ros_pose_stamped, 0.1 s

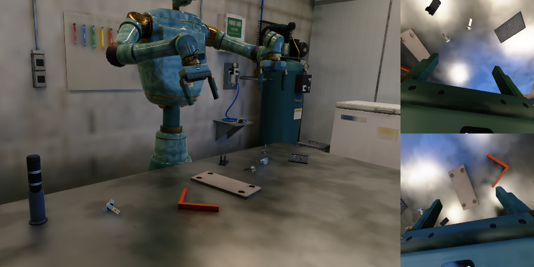R 561 -272 344, 40 12 -91, -2 -99 -15, 110. L 528 189 378, 8 -4 -100, 42 91 0, 110. Base. Camera 1355 -1001 447, -72 66 -21, 66 75 4
right_pose: {position: {x: 0.5614, y: -0.2723, z: 0.3445}, orientation: {x: -0.977, y: 0.027, z: -0.202, w: 0.069}}
right_gripper: {position: 0.1100}
left_pose: {position: {x: 0.5283, y: 0.1886, z: 0.3780}, orientation: {x: 0.214, y: 0.976, z: -0.010, w: 0.044}}
left_gripper: {position: 0.1100}
base: {forward: 0.0000, left: 0.0000, turn_left: 0.000}

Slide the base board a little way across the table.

right_pose: {position: {x: 0.5404, y: -0.2464, z: 0.3427}, orientation: {x: -0.991, y: 0.006, z: -0.123, w: 0.059}}
left_pose: {position: {x: 0.5281, y: 0.1887, z: 0.3776}, orientation: {x: 0.214, y: 0.976, z: -0.011, w: 0.044}}
